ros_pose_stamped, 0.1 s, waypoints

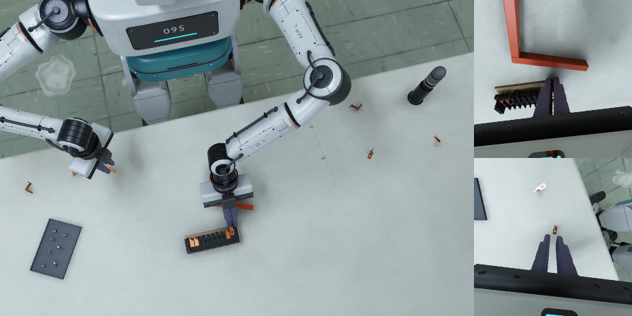R 326 -261 69, 0 0 -100, -82 58 0, 14. L 547 42 21, 46 -1 -89, 0 100 -1, 4. Base. Camera 727 7 1278, -27 7 -96, 22 97 1
right_pose: {position: {x: 0.3260, y: -0.2611, z: 0.0690}, orientation: {x: -0.459, y: 0.888, z: 0.001, w: 0.001}}
right_gripper: {position: 0.0139}
left_pose: {position: {x: 0.5473, y: 0.0419, z: 0.0210}, orientation: {x: -0.001, y: 0.972, z: -0.004, w: 0.234}}
left_gripper: {position: 0.0040}
base: {forward: 0.0000, left: 0.0000, turn_left: 0.000}

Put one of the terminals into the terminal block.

right_pose: {position: {x: 0.3264, y: -0.2610, z: 0.0690}, orientation: {x: -0.459, y: 0.888, z: 0.001, w: 0.001}}
left_pose: {position: {x: 0.5465, y: 0.0416, z: 0.0207}, orientation: {x: -0.003, y: 0.973, z: -0.008, w: 0.230}}
left_gripper: {position: 0.0070}
base: {forward: -0.0002, left: 0.0000, turn_left: 0.000}
